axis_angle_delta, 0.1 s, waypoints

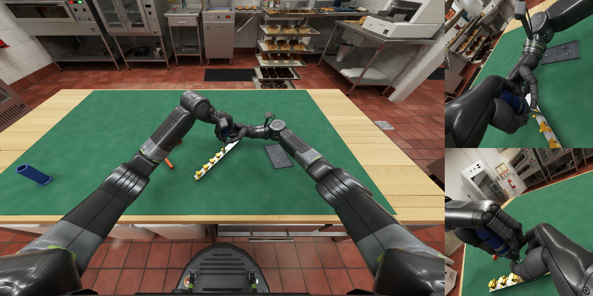R 565 -14 119, -48 82 -31, 87 50 0, 14, tips 15 27 123, 16 68 124, 6 43 73, -10 40 65, -21 39 58. L 560 -8 145, 1 -2 -100, -71 71 -2, 25, tips 16 -25 124, 24 -65 125, 7 -66 125, -10 -43 56, -22 -41 51. Base. Head 0 46. Camera 106 -1 591, 65 0 -76, 0 -100 0

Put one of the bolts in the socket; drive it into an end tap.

right position: -0.2 0.5 0.0; gripper: 2.9; thumb: 0.0 -1.1 0.2; index: -0.1 0.9 0.2; middle: 0.0 0.0 0.1; ring: 0.0 0.0 0.0; little: 0.0 0.0 0.1
left position: 0.0 -0.1 0.2; rotation: 0.02 -0.30 -0.95 0.6; gripper: 1.0; thumb: 0.3 -3.2 -1.2; index: -0.3 1.6 -0.6; middle: -0.1 1.5 -0.6; ring: 0.0 0.0 0.0; little: 0.0 0.0 0.0
base: 0.0 0.1 0.0
head: 0.3 0.5
